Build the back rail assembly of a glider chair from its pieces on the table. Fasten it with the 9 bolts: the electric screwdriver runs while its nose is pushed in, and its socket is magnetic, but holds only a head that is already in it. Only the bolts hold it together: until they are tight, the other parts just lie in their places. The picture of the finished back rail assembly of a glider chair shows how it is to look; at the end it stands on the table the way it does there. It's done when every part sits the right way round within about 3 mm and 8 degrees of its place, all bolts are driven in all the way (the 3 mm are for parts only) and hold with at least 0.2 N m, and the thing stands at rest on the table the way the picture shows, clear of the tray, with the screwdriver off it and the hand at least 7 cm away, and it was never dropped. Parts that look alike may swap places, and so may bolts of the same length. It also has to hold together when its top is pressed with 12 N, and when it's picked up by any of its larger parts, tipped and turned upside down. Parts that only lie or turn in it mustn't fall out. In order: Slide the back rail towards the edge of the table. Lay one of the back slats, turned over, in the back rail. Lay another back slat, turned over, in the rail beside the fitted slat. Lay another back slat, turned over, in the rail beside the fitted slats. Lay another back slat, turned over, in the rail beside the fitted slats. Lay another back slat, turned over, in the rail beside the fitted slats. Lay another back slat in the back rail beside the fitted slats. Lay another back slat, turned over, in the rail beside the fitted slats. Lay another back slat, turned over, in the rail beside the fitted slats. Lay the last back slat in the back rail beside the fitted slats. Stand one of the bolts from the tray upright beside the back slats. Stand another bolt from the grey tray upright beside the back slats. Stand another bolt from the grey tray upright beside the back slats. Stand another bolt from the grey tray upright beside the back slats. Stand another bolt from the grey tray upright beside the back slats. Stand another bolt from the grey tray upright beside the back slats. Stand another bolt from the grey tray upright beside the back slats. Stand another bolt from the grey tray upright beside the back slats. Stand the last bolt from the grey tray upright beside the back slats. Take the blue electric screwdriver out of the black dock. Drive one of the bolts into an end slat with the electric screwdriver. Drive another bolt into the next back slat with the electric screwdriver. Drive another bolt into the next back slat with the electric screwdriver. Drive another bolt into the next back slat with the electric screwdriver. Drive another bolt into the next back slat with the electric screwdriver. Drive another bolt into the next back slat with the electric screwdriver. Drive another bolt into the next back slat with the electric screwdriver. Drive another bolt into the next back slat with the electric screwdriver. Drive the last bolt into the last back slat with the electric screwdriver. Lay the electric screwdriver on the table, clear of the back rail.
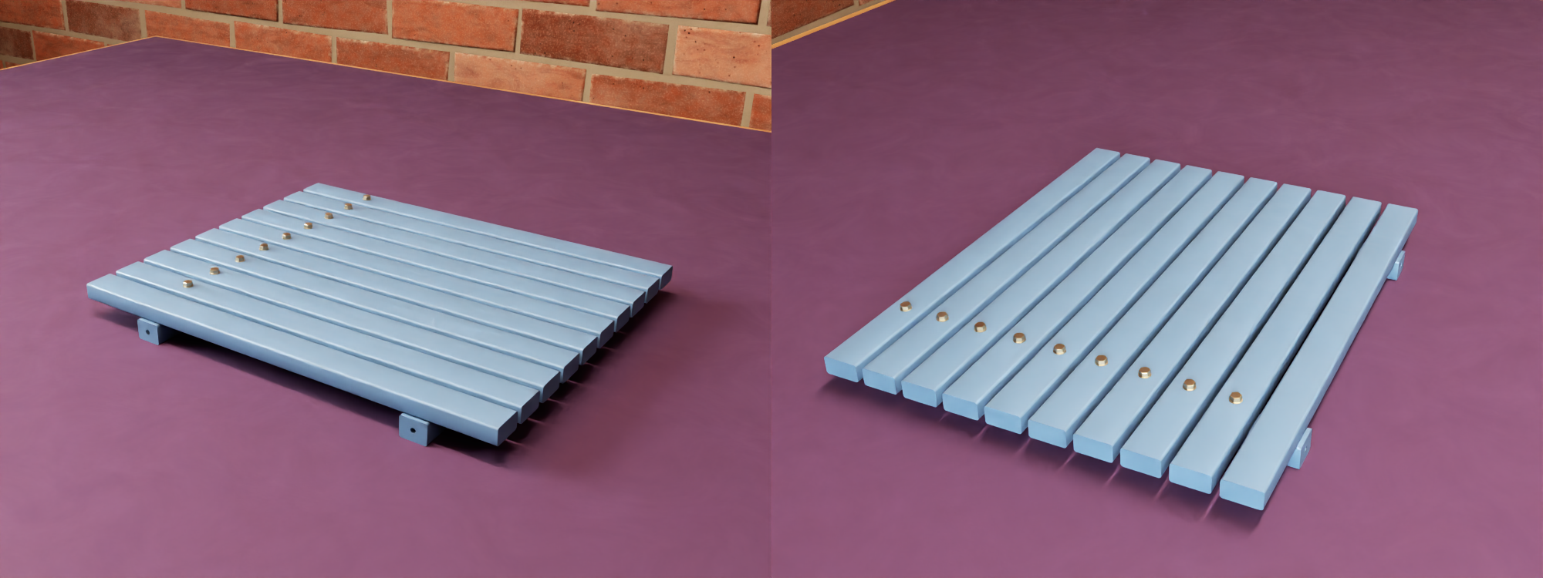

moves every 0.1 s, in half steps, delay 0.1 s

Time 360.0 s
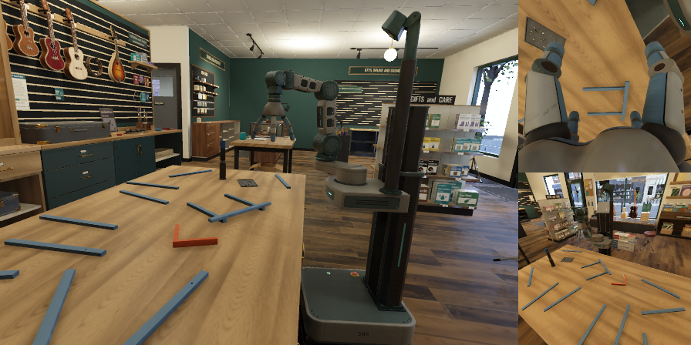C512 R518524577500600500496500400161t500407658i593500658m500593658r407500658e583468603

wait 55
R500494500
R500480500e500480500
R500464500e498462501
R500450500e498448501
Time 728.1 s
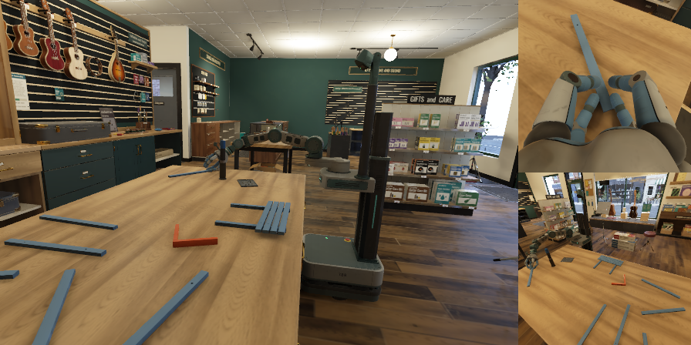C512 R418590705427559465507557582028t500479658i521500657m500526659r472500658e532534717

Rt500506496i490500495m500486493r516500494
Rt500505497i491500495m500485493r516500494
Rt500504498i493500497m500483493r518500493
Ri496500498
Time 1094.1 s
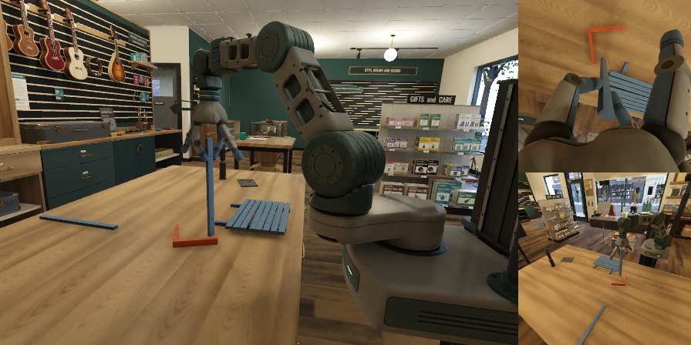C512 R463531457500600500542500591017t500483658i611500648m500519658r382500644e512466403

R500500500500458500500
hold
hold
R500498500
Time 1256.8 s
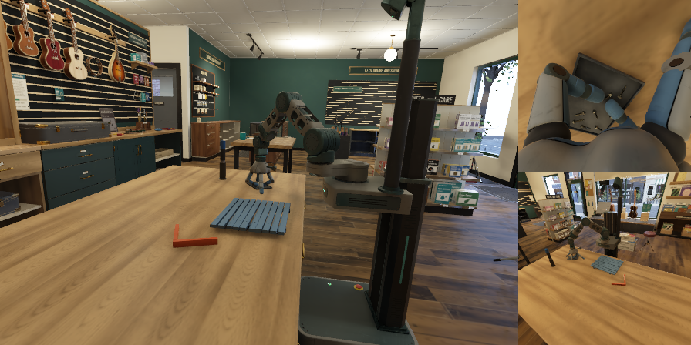C512 R505601616500600500400500492006t500488627i629500633m500513627r371500633e534485574

Rt500505500m500495500
Rt500504500m500495500
Rt500501499m500499499
Rt500501498i493500507m500497497r507500507
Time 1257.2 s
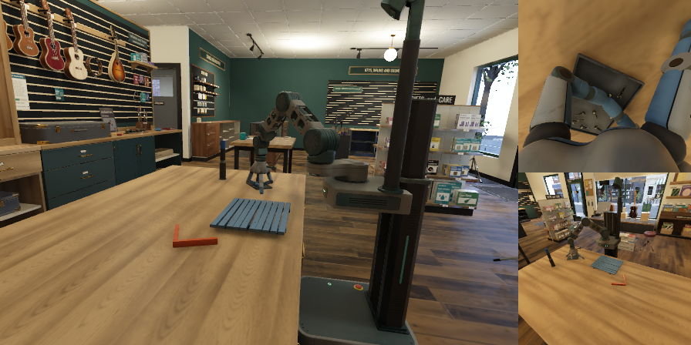C512 R505601616500600500400500492000t500493627i628500634m500507627r371500633e534485574

Rm500498498
Rt500502499m500497498
Ri493500507r507500507
hold
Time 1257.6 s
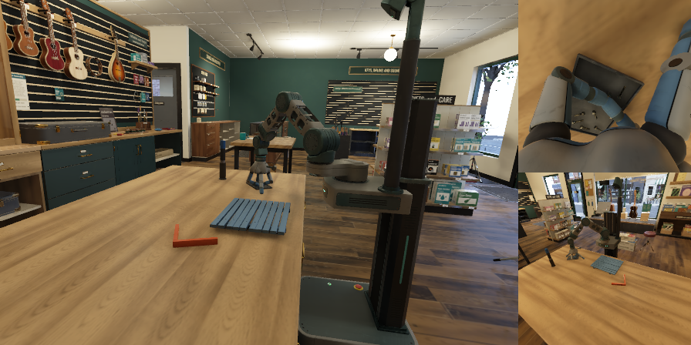C512 R505601616500600499400500492000t500493626i628500634m500507626r370500632e534485574

Rr507500507
Ri493500507r506500506
Rr507500507
hold
Rr508500508
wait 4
Rm500498498
R499514494t500501499
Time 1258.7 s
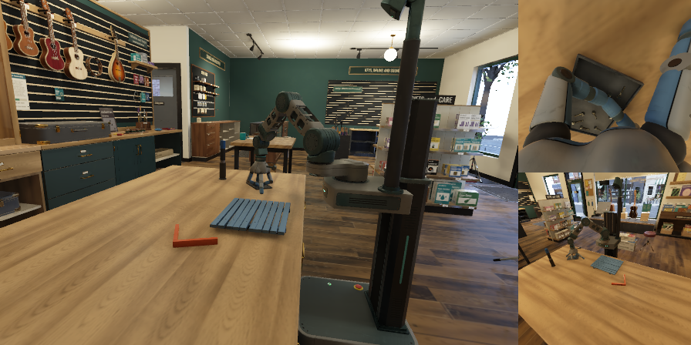C512 R505601616500600499400500492000t500493627i627500635m500507627r369500631e534485574

R499506494m500499499
R499498494t500501500i493500507
R499486494i493500507
R501472493i493500507r507500507
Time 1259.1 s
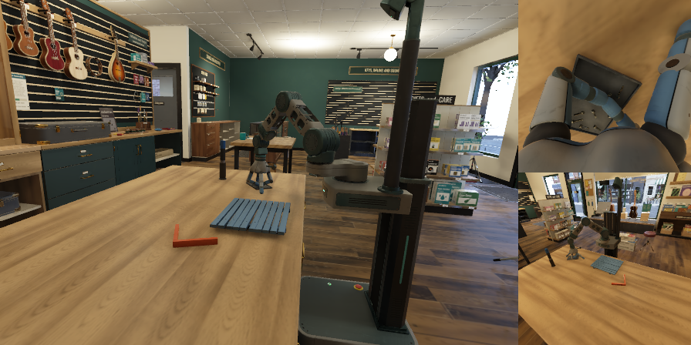C512 R505599615500600499400500492000t500494627i623500639m500507627r374500636e535484573

R503458486503502501500i494500505r506500506
R506446474i497500502r507500506
R509446455500504500500i499500500
R513452434497506499500i498500502
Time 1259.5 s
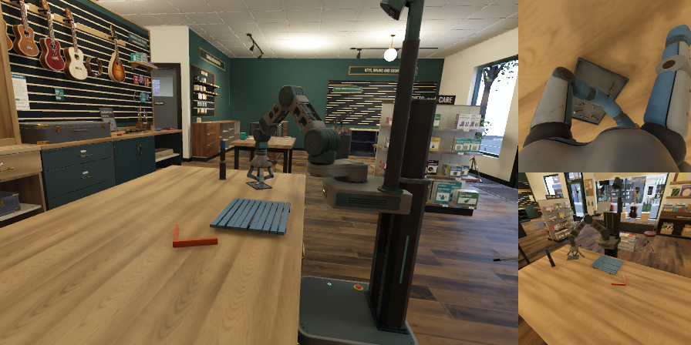C512 R506588609499600500400499494000t500494627i617500644m500507627r382500643e539477565

R514462416496506500500r503500502
R517474408496508500500
R519488401496508500500i501500499m500499500
R517496397494508501500i503500497
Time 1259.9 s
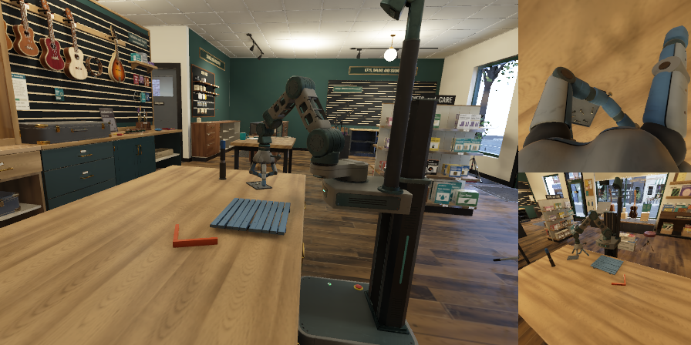C512 R510583590499600498400499499000t500494627i616500645m500507627r385500645e545469551

R517500397494508501500m500499499e528486438
R517498397495508498500
R519498396496506500500t500500499r499500500
R518498399496506500500
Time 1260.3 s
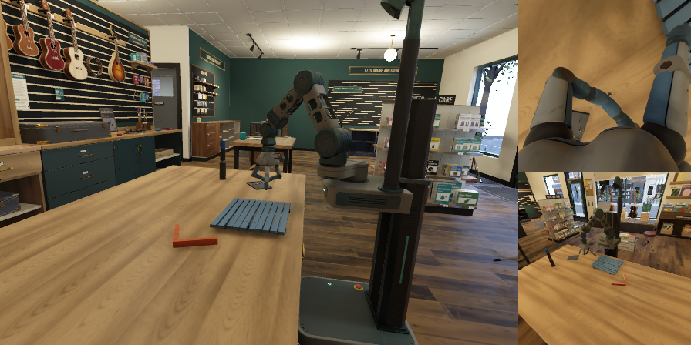C512 R514582568498600495400499505000t500494627i619500643m500507627r385500645e551466537

R520500398494508501500
R521502396494508501500r498500498
R521502396496508500500r497500497
R521500396495508498500
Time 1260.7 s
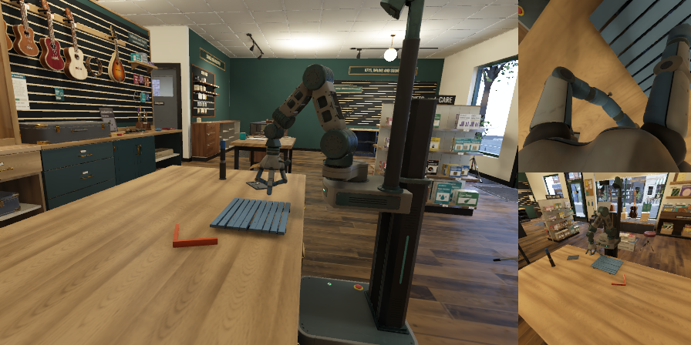C512 R518582545498600492401499511000t500493627i619500643m500507627r383500644e558462526

R520504398495508498500
R518512403496506500500e527504460
R513522414496506500500
R512528432496504500500e504514479
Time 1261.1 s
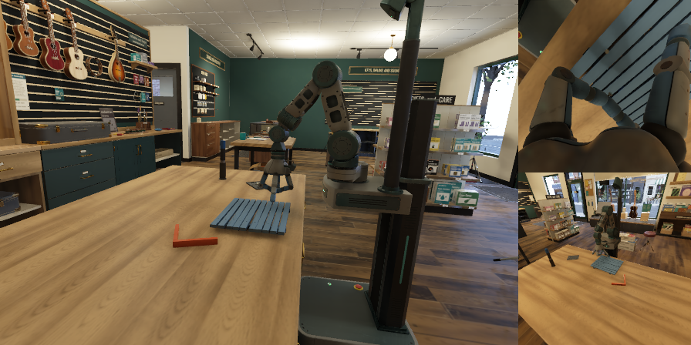C512 R522585525498599490401500517000t500493627i619500643m500507627r381500643e563463517

R509528455496502502500
R507524475498502501500e494514496
R502514490
hold
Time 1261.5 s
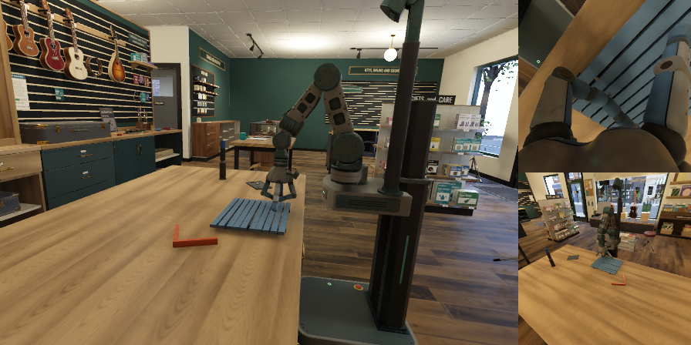C512 R523590518498599489402500519000t500493627i619500643m500507627r381500643e563465515

R502500499
hold
hold
hold
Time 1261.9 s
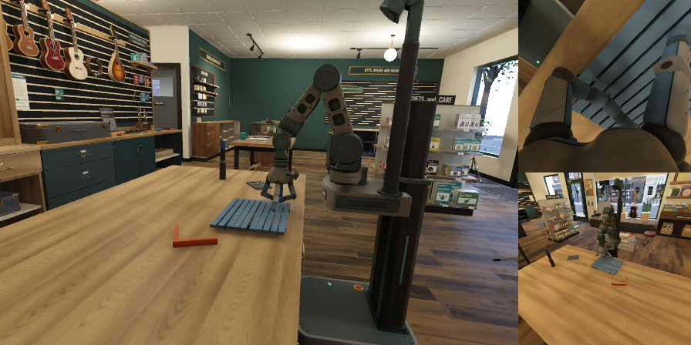C512 R523590518497599488402500519000t500493627i619500643m500507627r381500643e563465515

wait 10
R501506502
R501512502498500501500
R498514501
R498514501e492512501
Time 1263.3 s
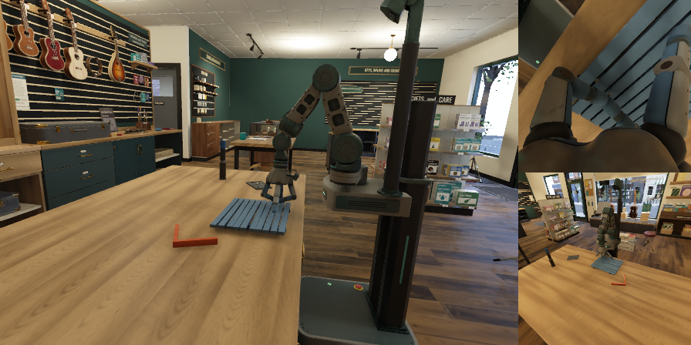C512 R523592518497599488402500518000t500493627i619500643m500507627r381500643e560466517

R500514500
R502510499
R499506503e502508499
R498504501
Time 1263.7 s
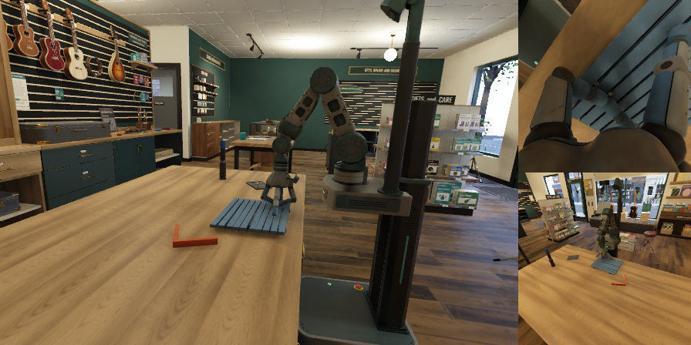C512 R523594518497599487402500519000t500493627i619500643m500507627r381500642e560468516

hold
hold
hold
hold
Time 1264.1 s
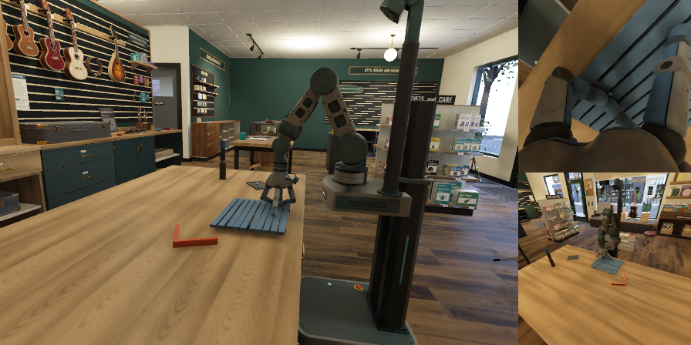C512 R523594518497599488402499519000t500493627i619500643m500507627r380500642e560468516

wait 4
Rt500498500m500502500
Rt500495500m500505500
Rt500495500
hold
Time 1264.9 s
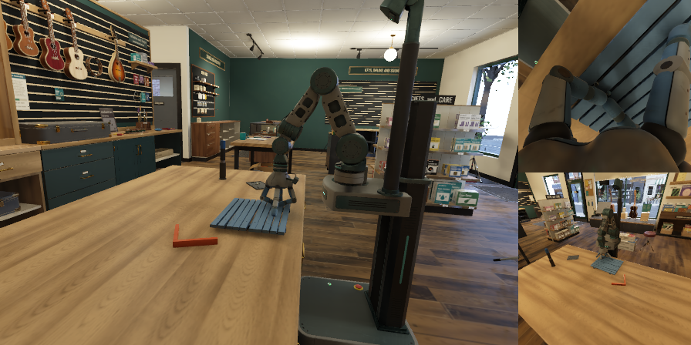C512 R523594518497599488402499519003t500489626i619500643m500511627r380500642e560468516

hold
hold
hold
hold
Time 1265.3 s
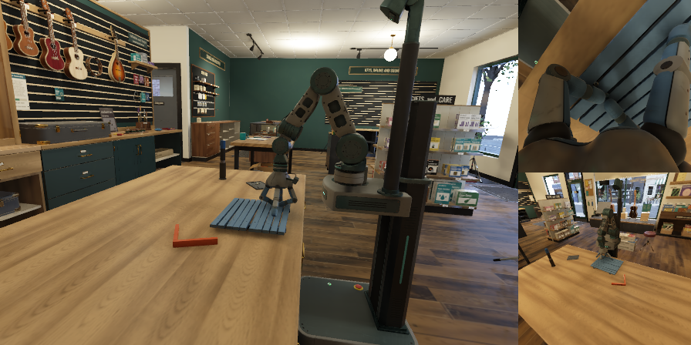C512 R523594518497599488402499519005t500488627i619500643m500512627r380500642e560468516

Rt500496500i503500498m500504500r498500498
Rt500496501i504500497m500504501
Ri504500496r498500498
Rr496500496
R500496500t500499500i502500498m500501500r496500496
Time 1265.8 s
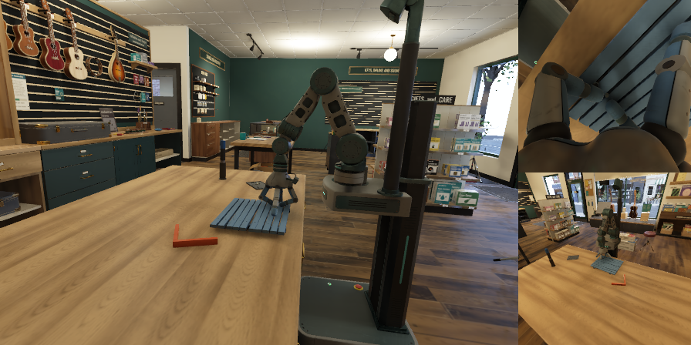C512 R523594518497599488402499519013t500484627i622500640m500516627r378500640e560468516

R500490500500500500500
R502478504506500498500r499500500
R501462508514500496500
R500456511516500497500r501500501
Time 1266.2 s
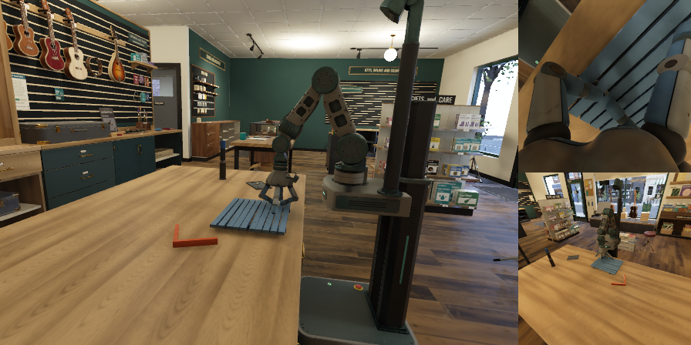C512 R523591519498600491402500519014t500483627i624500639m500516627r375500637e564466514

R502464510516500497500
R501478508512500497500
R500490504
hold
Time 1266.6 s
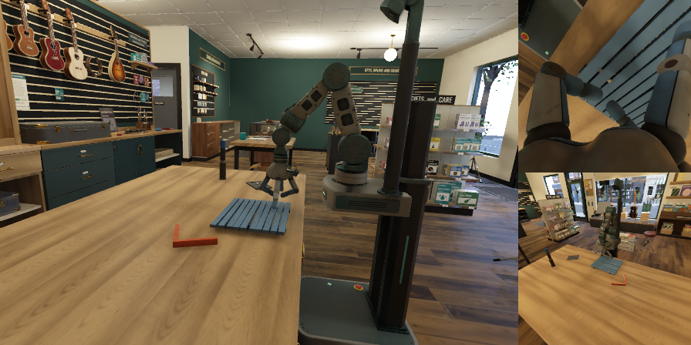C512 R523584521499600500402499519014t500483627i624500639m500516627r376500638e569464510

hold
hold
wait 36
R498500505500498500500
R495500515500494500500
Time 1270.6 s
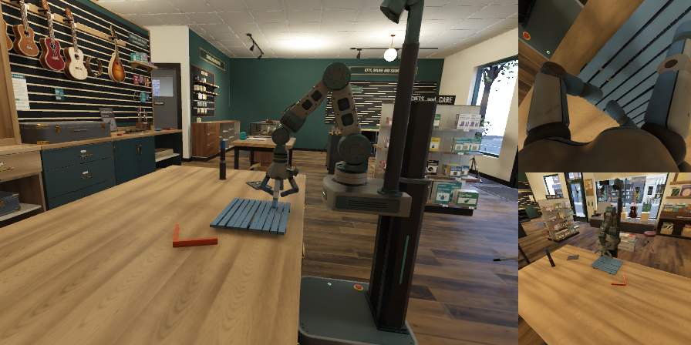C512 R523584521500600500402500518014t500483627i624500639m500516627r376500638e569464511

R490498533500488500500
R484498555500478500500
R479498574500468500500
R473500590500460500500
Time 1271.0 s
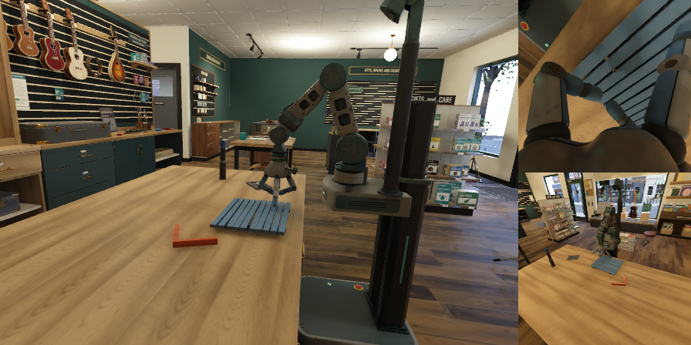C512 R521584530500600500400500506014t500483627i624500639m500516627r376500638e565465515

R469500600500458500500
R465500606500456500500e457516553
R465500608502456499500
R467500605503456501500
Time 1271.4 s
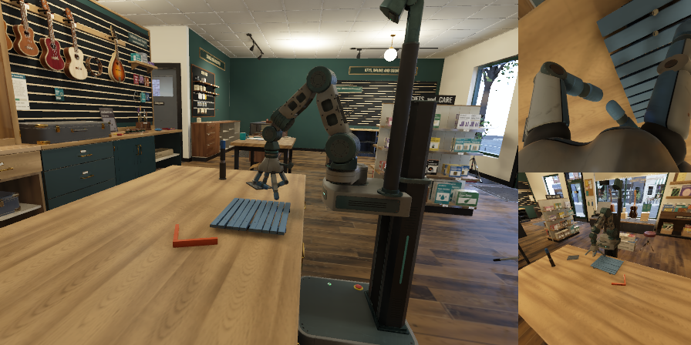C512 R514584551500600500403500474014t500483627i624500639m500516627r376500638e555468527

R466500604501456502500
R468500603500456500500
R470498599500456500500
R470498599503458501500
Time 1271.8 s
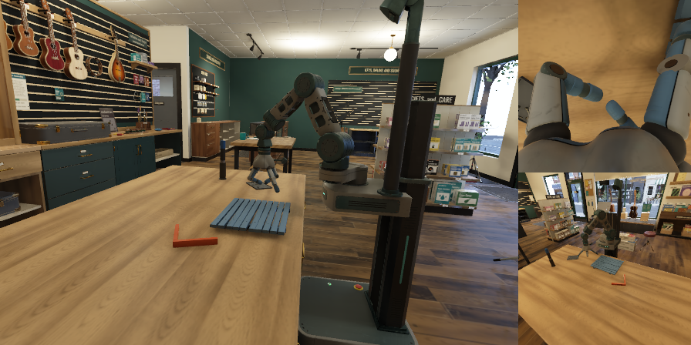C512 R507584574500600499417500444014t500483627i624500639m500516627r376500638e546471541

R469498600503458501500
R469498600501456502500
R469500600501456502500e471532564
R469500600501456502500
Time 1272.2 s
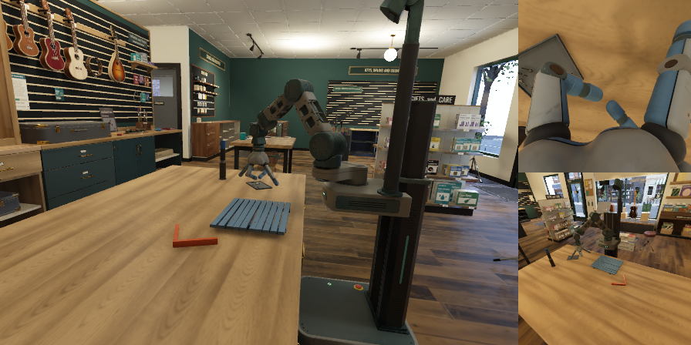C512 R500584595500600500440500420014t500483627i624500639m500516627r376500638e539477555

R470502598501456502500
R470504599501458502500
R473508596503460501500
R474514587503462501500
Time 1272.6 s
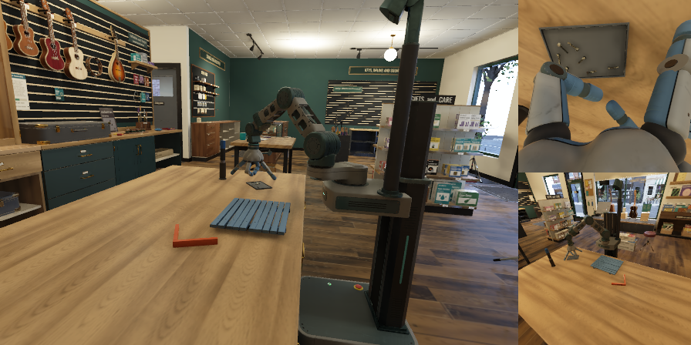C512 R494584616500600499468499405014t500483627i624500639m500516627r376500638e533484570

R477520573500468500500
R481524558501476502500
R487524540501484502500
R492518523503490501500
